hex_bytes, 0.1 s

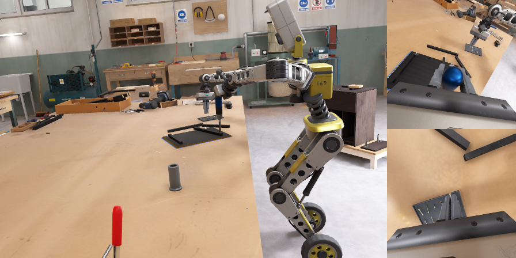R 43 461 2107, -4 98 -20, -95 -10 -31, 2. L 91 310 1744, -43 50 75, 86 -1 51, 34. Base. Camera 521, -2 26 97, 100 8 0

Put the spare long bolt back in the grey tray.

79F7DA8348607747C7F5D800800800800800800FFA800800800
